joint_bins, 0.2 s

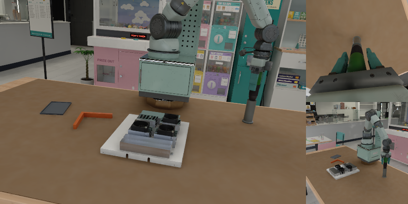R joints -54 40 29 114 -33 35 44, 103 397 168, 0 0 -100, -88 48 0, 56. Camera 1210 152 428, -93 -17 -33, -20 98 7

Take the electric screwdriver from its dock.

127 129 127 128 127 127 129 153
